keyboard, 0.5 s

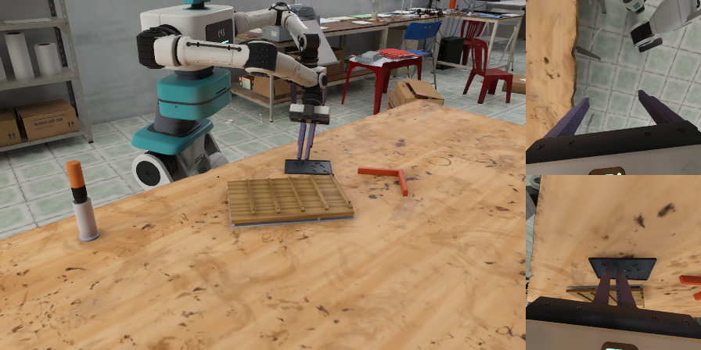R 128 548 1209, -18 78 -61, 96 0 -28, 13. L 179 518 1612, 1 100 0, -84 0 55, 116. Base. Camera 580, 0 45 89, 100 0 0

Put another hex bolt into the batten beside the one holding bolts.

R> f9 w1 e1
